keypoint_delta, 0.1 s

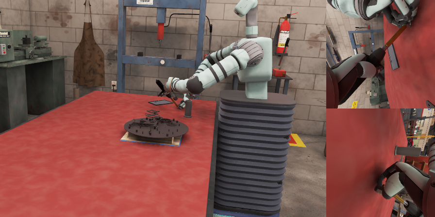R 124 499 1970, -66 75 1, 11 11 -99, 0, tips 15 35 90, 16 43 90, 6 37 53. L 3 420 1958, -64 67 37, -33 20 -92, 0, tips 15 -58 96, 18 -62 106, 4 -32 101. Base. Camera 501, 1 25 97, 100 -5 0

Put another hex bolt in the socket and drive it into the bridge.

R500502500499499504500500496t501504497i501496498m500500500 L493481498498499498498500498t503480484i499508498m501505497
